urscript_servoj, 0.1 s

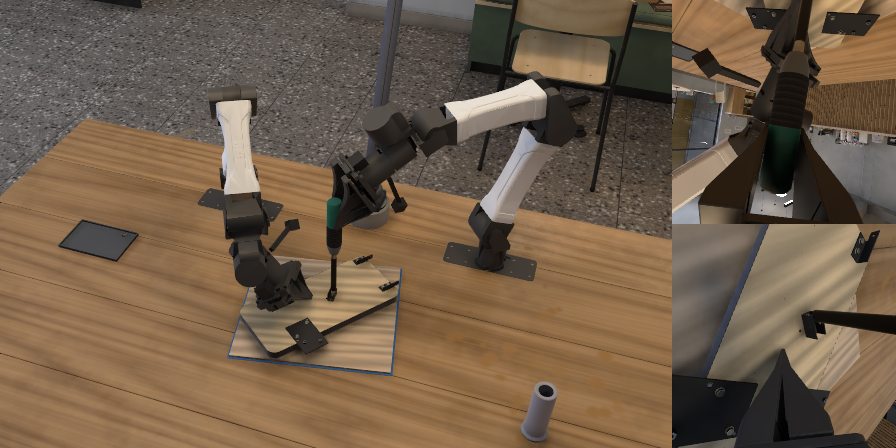R joints 28 21 108 35 55 29, 326 -28 41, -7 61 -79, -5 79 61, 0. L joints 54 -21 119 23 95 0, 286 16 216, 58 -64 -51, 76 65 5, 30. Camera 1355 363 1150, -73 -24 -64, -32 95 1
servoj([0.4904, 0.3661, 1.8766, 0.6177, 0.9649, 0.5012]) # right
rq_move(255) # right
servoj([0.9439, -0.3687, 2.0731, 0.4029, 1.6646, -0.0014]) # left
rq_move(154) # left

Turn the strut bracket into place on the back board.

rq_move(188) # left
